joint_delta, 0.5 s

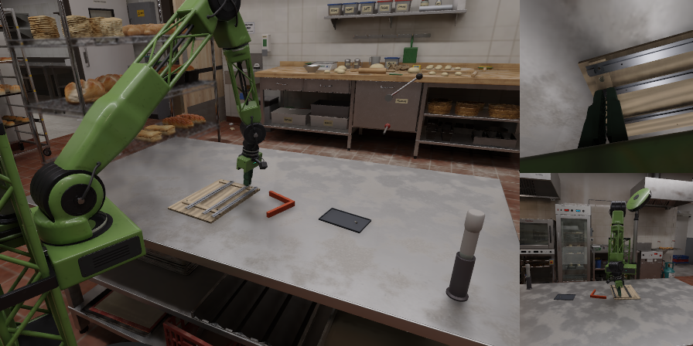R joints -6 45 123 34 17 -133, 709 102 20, -4 15 -99, -96 -28 0, 5. Torso joints 622. Base. Camera -80 -921 601, 60 71 -38, 76 -65 -3

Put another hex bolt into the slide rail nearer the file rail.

R502502501526502472495 B500500500
